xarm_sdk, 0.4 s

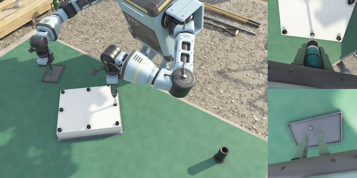R 575 -281 804, -2 3 -100, -74 -67 0, 24. L 446 200 954, 1 -1 -100, -63 -77 1, 31. Base. Camera 863 829 1819, -43 -49 -76, -76 65 0
right.set_servo_cartesian([575.2, -280.7, 803.8, -179.8, 1.9, -48.0])
right.set_gripper_position(184)
left.set_servo_cartesian([446.2, 199.6, 954.5, 179.7, -0.6, -39.4])
left.set_gripper_position(237)
base.move(0.0, 0.0, 0.0)

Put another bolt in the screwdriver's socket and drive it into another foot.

right.set_servo_cartesian([575.9, -281.3, 790.1, -179.8, 1.9, -45.2])
right.set_gripper_position(68)
left.set_servo_cartesian([446.4, 199.8, 950.7, 179.7, -0.6, -40.1])
left.set_gripper_position(0)
base.move(0.2, -0.2, 0.0)
